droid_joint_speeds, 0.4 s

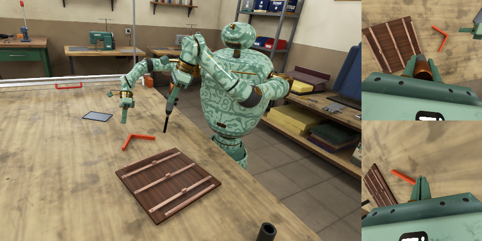R joints 82 76 -75 103 104 -63 -105, 563 -381 66, 41 27 -87, -44 -77 -45, 2. L joints 103 -6 -45 63 116 -139 68, 600 -61 298, 18 -29 -94, -71 -70 8, 30. Torso joints 201. Base. Camera 1234 403 598, -75 -48 -45, -57 82 8

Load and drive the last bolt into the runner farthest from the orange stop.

[-0.16, -0.12, -0.03, 0.46, -0.96, 0.71, -0.27, 1.00, -0.02, 0.00, 0.00, -0.01, -0.02, 0.01, -0.02, 1.00, 0.005, 0.000, 0.000, 0.000]
